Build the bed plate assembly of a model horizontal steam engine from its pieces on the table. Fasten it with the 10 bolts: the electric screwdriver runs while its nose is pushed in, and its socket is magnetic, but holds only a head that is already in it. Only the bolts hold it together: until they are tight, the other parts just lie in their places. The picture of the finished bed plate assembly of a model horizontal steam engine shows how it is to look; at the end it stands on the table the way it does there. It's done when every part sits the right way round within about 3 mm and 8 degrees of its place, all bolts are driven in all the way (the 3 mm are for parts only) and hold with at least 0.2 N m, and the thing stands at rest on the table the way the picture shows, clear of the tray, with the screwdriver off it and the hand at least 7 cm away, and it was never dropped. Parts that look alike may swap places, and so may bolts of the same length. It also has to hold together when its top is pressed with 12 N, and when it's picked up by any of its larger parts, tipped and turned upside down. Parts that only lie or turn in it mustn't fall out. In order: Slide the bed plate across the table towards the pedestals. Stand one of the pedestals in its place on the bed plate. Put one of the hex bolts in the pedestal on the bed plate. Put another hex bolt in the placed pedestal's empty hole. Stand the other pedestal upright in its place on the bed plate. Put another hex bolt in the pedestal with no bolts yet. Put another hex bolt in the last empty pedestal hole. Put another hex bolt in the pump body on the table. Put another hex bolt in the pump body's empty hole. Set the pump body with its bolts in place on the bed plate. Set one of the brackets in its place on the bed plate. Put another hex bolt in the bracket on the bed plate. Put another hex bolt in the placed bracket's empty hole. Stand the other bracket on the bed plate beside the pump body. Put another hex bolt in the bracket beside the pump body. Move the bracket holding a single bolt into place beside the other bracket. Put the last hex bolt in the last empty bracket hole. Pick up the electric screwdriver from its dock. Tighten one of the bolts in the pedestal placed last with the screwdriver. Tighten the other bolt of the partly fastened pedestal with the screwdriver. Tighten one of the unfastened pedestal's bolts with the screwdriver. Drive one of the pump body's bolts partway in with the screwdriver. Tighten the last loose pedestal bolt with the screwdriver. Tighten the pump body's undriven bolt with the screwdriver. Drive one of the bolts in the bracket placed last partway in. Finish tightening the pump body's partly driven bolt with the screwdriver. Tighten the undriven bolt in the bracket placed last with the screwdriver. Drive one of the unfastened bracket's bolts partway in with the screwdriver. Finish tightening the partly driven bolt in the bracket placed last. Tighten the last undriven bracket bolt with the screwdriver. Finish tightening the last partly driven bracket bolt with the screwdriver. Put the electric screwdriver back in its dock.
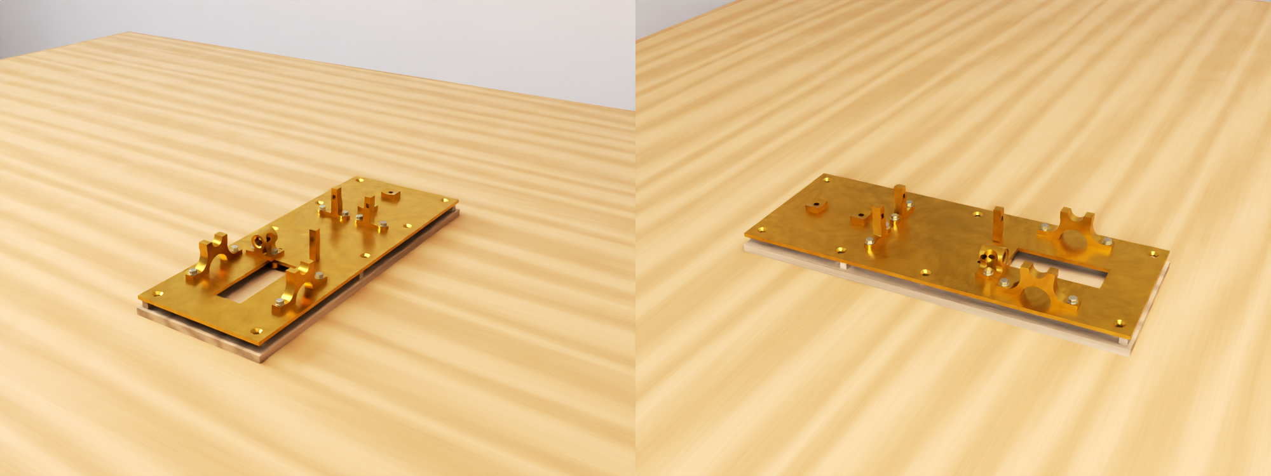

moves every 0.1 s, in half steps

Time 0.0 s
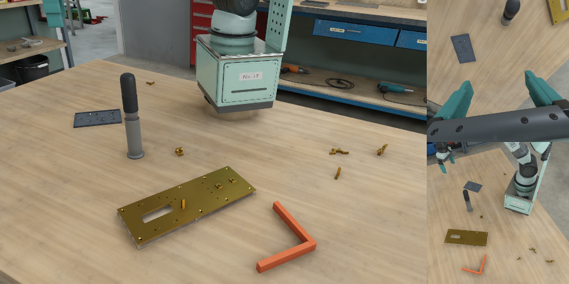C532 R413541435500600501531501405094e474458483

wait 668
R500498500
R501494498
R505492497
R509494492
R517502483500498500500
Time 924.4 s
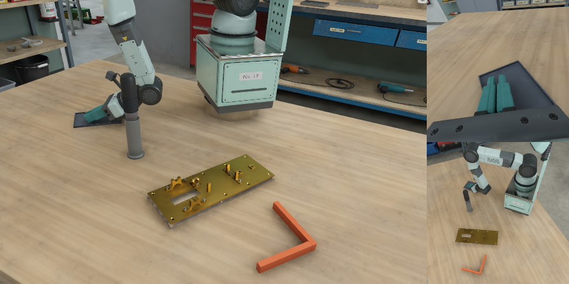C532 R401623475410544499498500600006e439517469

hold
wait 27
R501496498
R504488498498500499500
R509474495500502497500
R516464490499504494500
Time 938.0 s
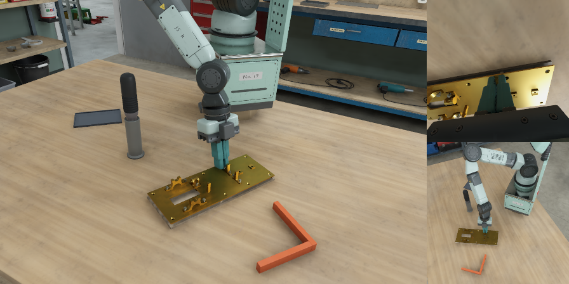C532 R509622414513597481582501557006e456503453

R502502501
hold
hold
hold
hold
R502502501501500498515
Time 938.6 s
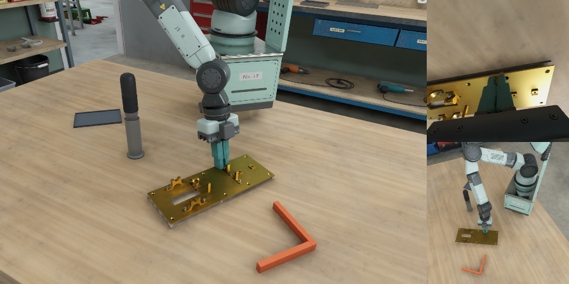C532 R509622414512597481582501557006e457503453

R502502501501500498504
hold
hold
hold
hold
hold
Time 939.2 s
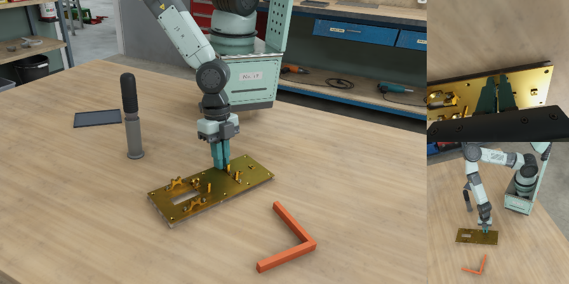C532 R509622414513597481582500557010e457503453

hold
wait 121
R500500500
R497492503
R493482505500498500500
R488470505500496500500
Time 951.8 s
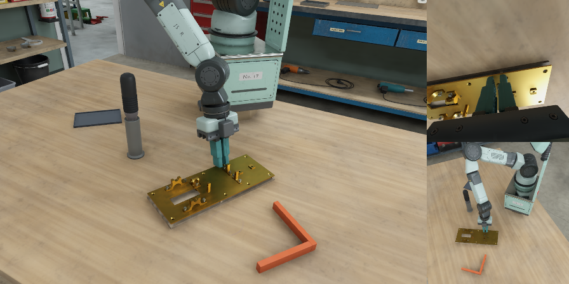C532 R508621415513597481582500557010e457501454

R481462505502492501500
R471450504503488503500
R462442505505486504540e502442538
R453438510509482508540
R449440515512478510540
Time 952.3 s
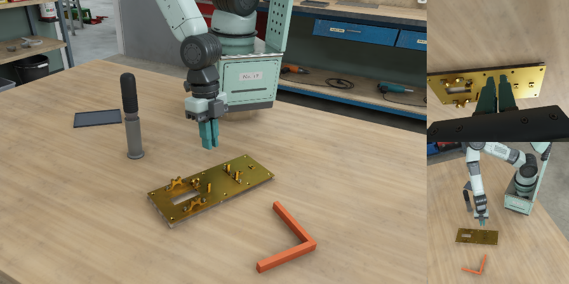C532 R501609416512598485576500565010e457487463

R444438514516474516540
R442440514517474520531
R440446515522474524500
R439456517523474529500
R440468515523474535500e527484486
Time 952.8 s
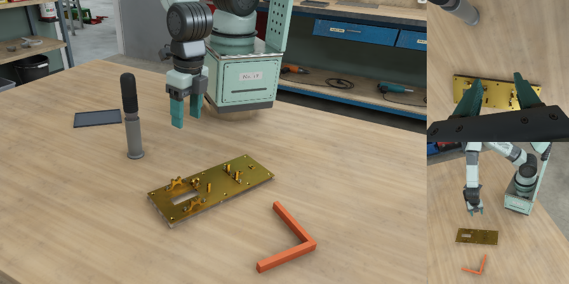C532 R484592420493600504557501582057e458478470

R441480518525474539500
R442490519525474545500
R442496522526474553500
R446500520524476556500
R449502517521476556500
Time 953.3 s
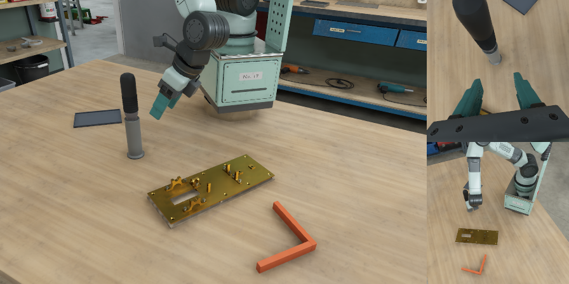C532 R470589425455587519538500592057e469477459

R455504517518480554500
R462504515514482548500
R470508511510486537500e524540455
R477512509507490526500
R482516506503494515500
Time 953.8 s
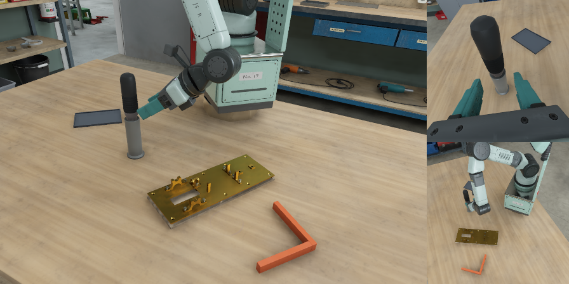C532 R459591429420557519523500597057e478486447

R483516504
R483514504500500503500
R482512506
R481508505
R478504505
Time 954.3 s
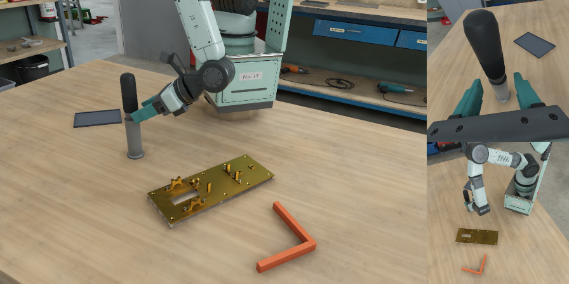C532 R454594431418554518522500598057e476489445

R476502504
R476502504
R478502505
R481500505
R485500506
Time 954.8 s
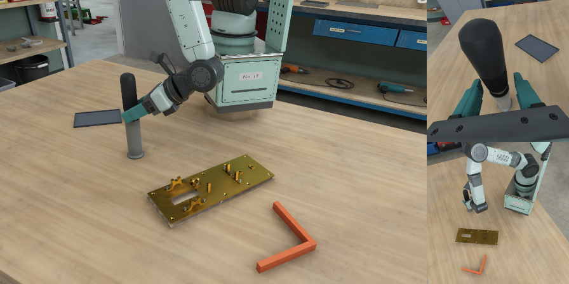C532 R448594432418554518522500598057e473489447

R486502504
R489502504
R493500502
hold
hold
hold
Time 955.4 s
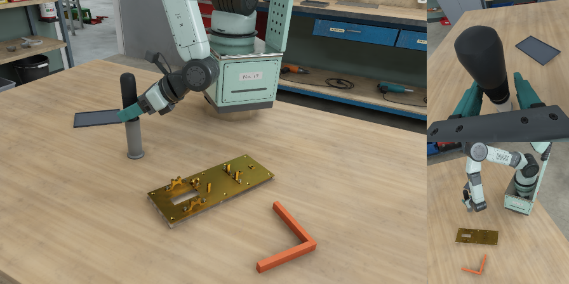C532 R446594432418554518522500598057e472489448

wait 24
R500500500500500500460
R500500500500500500460
R500500500500500500460
R500502503500500500460
hold
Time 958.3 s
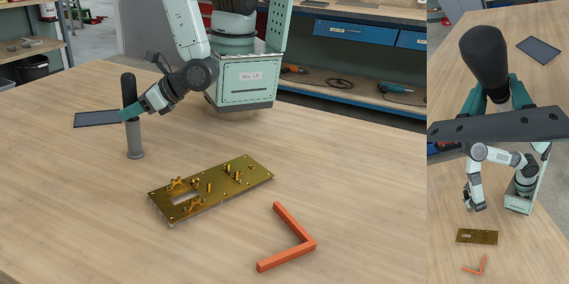C532 R446594432418554518522501598042e472489448

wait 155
R500498503
R500490503
R500476503
R500464503
R500450500e504462527
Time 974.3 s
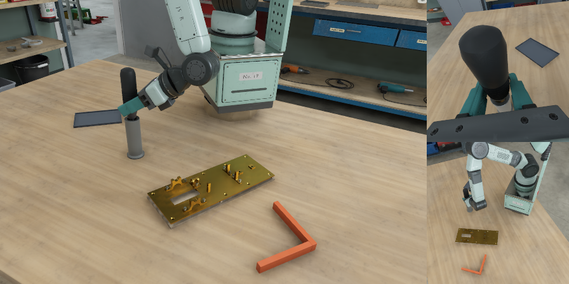C532 R446591433418554518521500598042e473485450

R500444497
R500438497
R500434497
R498434499
R497434497
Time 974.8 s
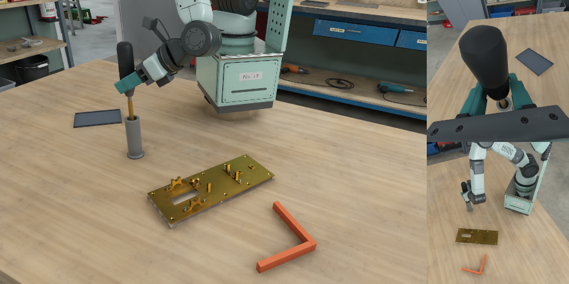C532 R446576432418554518522500598042e476472459

R498444496
R502448494
R509462486500496500500
R518474476500492500500
R530486458500490500500
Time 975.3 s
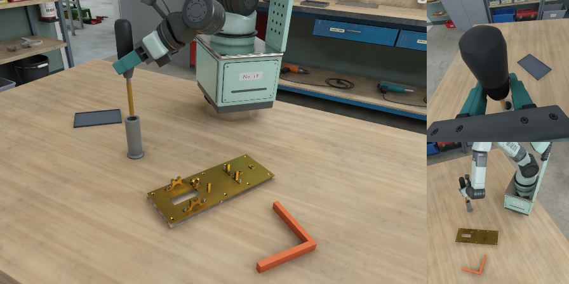C532 R447563429418555516519500598042e481464465

R543494442500486500500
R553500430500482500500e514520467
R560504422499478502500
R565504419499478502500
R571500418500478500500
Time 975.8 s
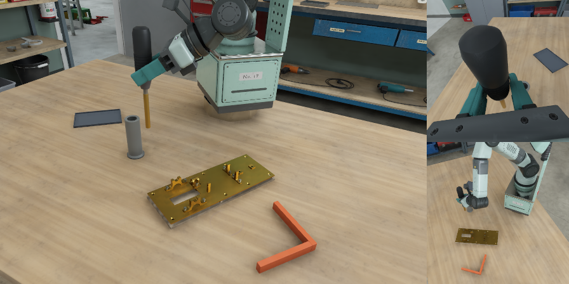C532 R461563411416554502503500600042e486469457

R575496417500476500500
R576498418500476500500
R578506419500476500500
R577516423500478500500e530538458
R570524428499478502500
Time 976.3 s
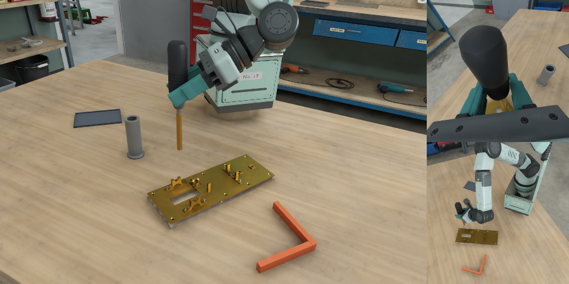C532 R482564389418554485482500598042e495476446

R560530438499482502500
R545538452500486500500
R533544467500490500500
R519548480
R512546489500496500500
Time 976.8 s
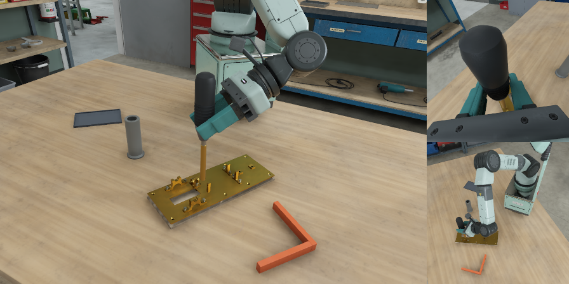C532 R493575378419554476471500596042e502488437

R505538497
R504530501
R500522503
R499516502
R499510502e494512495
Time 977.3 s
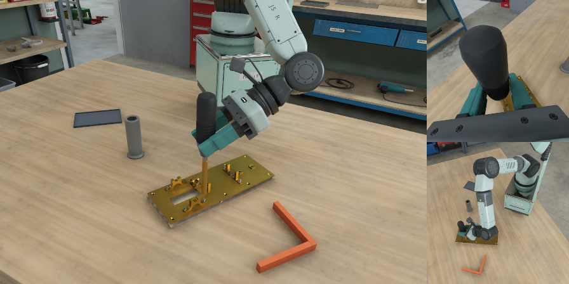C532 R494583377420554475470500595042e503493434

R502506501
R500504503
hold
hold
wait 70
R500498503
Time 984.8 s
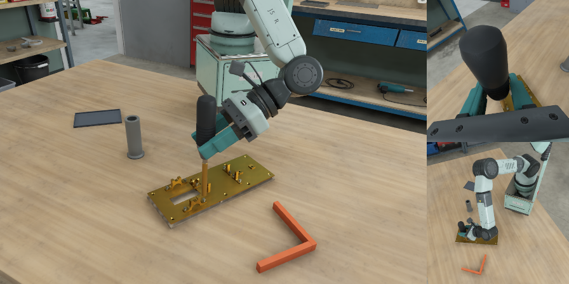C532 R494584378420554475470500595042e502494434

R501498506
R501498508
R501498511
R501502508
R502506504
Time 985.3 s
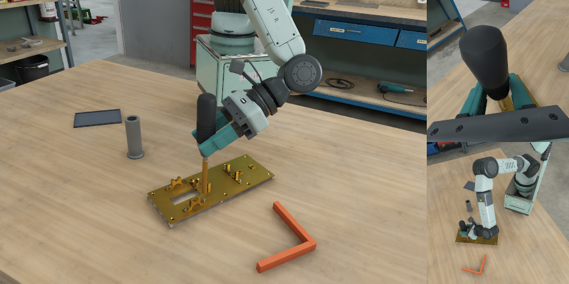C532 R494584380420554475470500595042e502493434

R502510501
R500510500
R500510500
R500508500
R500506500
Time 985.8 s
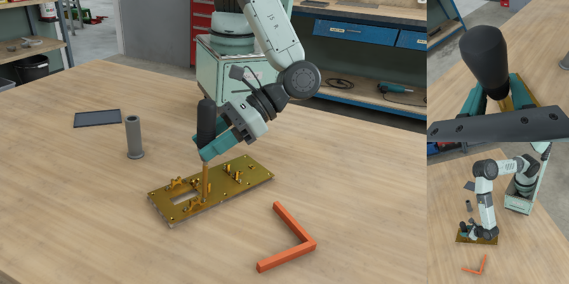C532 R494587380420554475470500595042e502495433

R500504500
R500504500
hold
R502502501
R502504501
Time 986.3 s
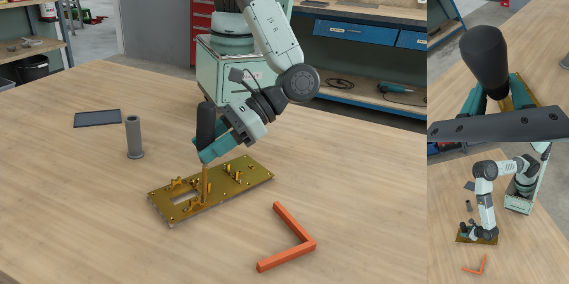C532 R494589380420554475470500595042e502496433

hold
hold
hold
R502498501
R502500501
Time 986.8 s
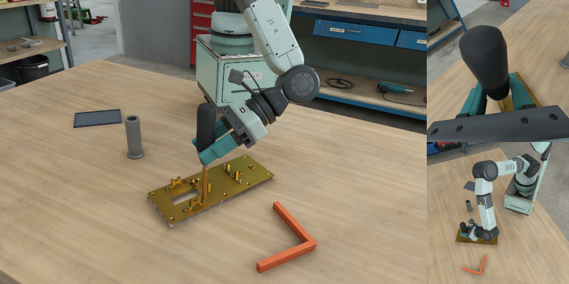C532 R494589380420554475470500595042e502496432

R502504501
R500506500
R500508500
hold
R502506501
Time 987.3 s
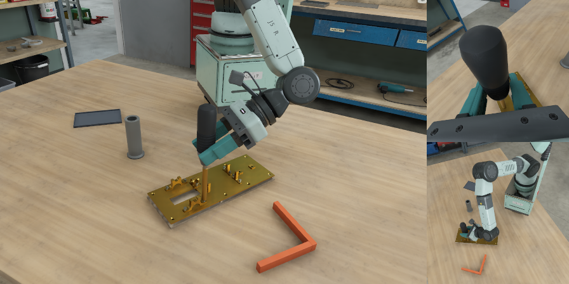C532 R494590380420554475470500595042e503497432

hold
R502506501498500499500
hold
hold
R500504500
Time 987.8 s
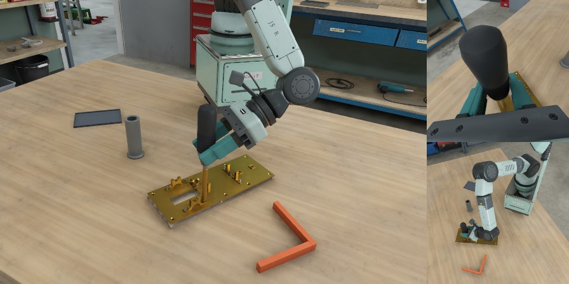C532 R494590380420554475470500595042e503497432

R500504500
R499504502
hold
hold
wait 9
R500506500
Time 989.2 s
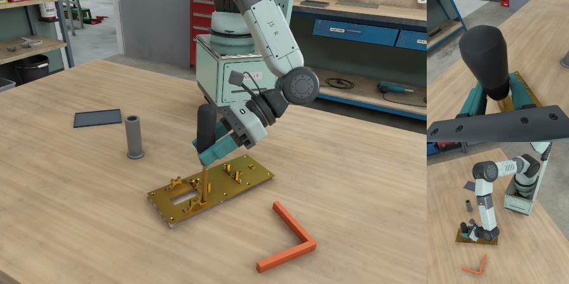C532 R494590380420554474470500595042e503497432

hold
hold
R500506500
hold
R500506500
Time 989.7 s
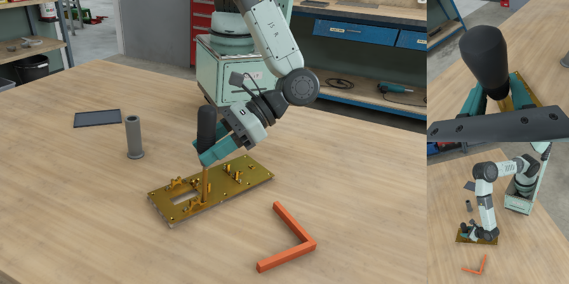C532 R494590380420554474470500595042e503497432

hold
R500506500
R500508500
hold
hold
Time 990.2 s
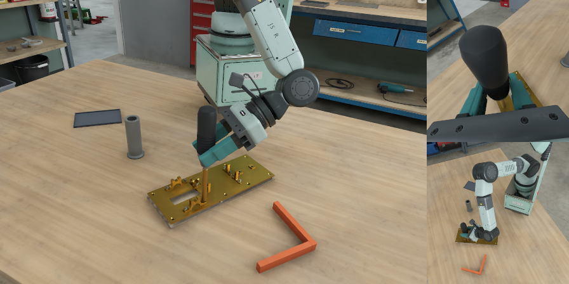C532 R494591380420554474470500595042e503498432

hold
hold
R499506502
hold
R500508500
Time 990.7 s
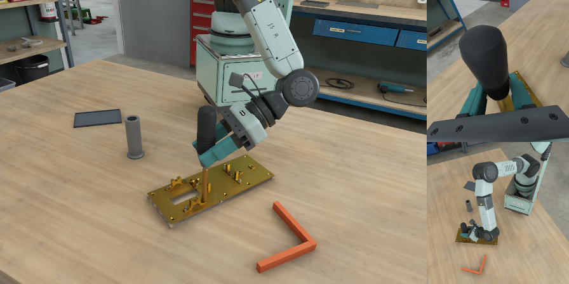C532 R494591380420554474470500595042e503498432

hold
hold
hold
hold
hold
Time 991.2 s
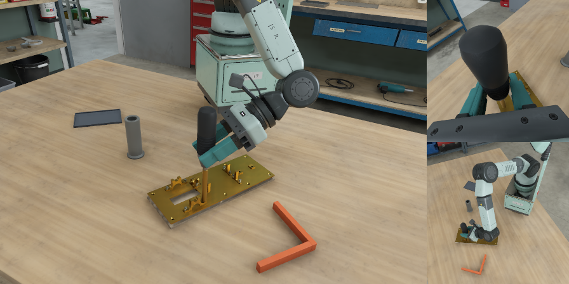C532 R494591380420554474470500595042e503498432

R499508502
hold
hold
hold
hold
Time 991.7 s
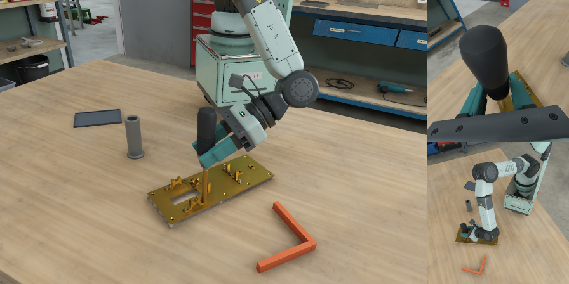C532 R494591380420554474470500595042e503498432

hold
hold
R500508500
hold
hold
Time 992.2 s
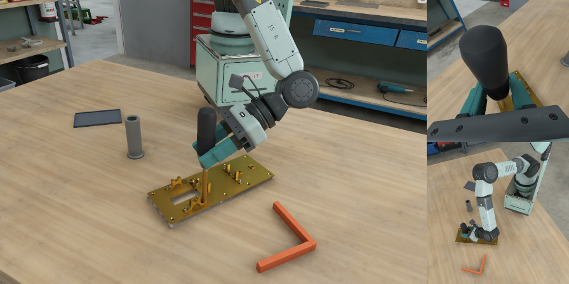C532 R494592380420554474470500595042e503498431

hold
hold
hold
R499508502
hold
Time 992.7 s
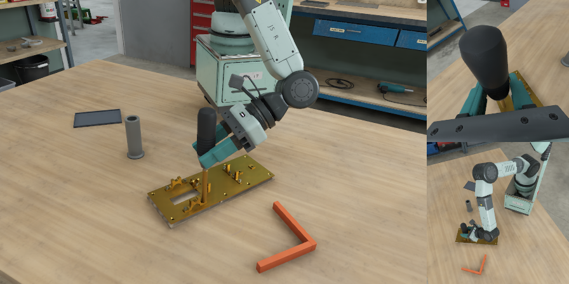C532 R494592380420554474470500595042e503498431

hold
hold
hold
hold
hold
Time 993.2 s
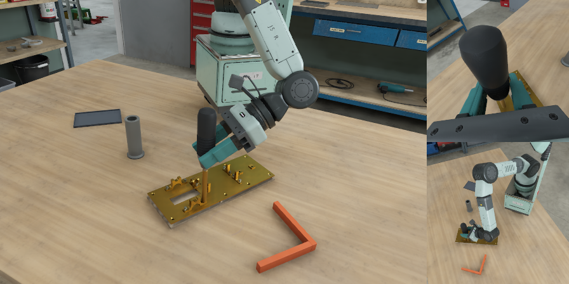C532 R494592380420554474470500595042e503498431

hold
hold
hold
hold
hold
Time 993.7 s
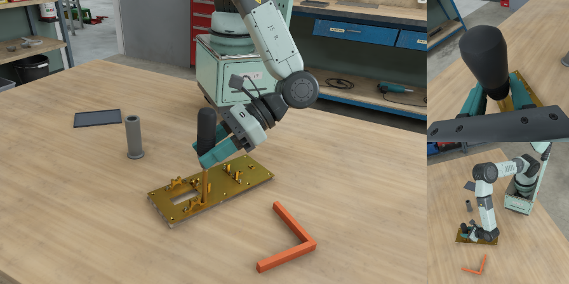C532 R494592380420554474470500595042e503498431

hold
hold
hold
hold
hold
